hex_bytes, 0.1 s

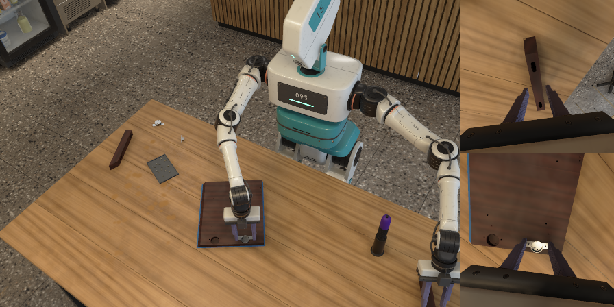R -91 1450 894, 0 100 0, 100 0 -3, 56. L 507 1418 586, -4 95 -32, 99 0 -12, 46. Base. Camera 1479, -8 74 67, 99 10 0

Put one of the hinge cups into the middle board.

7FA8027FF8037FA7FF736800800800800800800A47800800800
